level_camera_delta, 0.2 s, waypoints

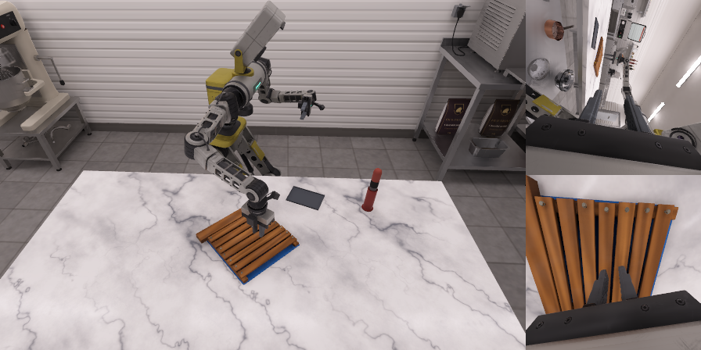R -28 921 748, 0 100 0, 82 0 -57, 20. L 200 847 1478, -32 -1 -95, 0 -100 1, 40. Base. Camera 987, -1 65 76, 100 1 0

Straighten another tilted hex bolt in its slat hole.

R483500489500532500500 B500500500
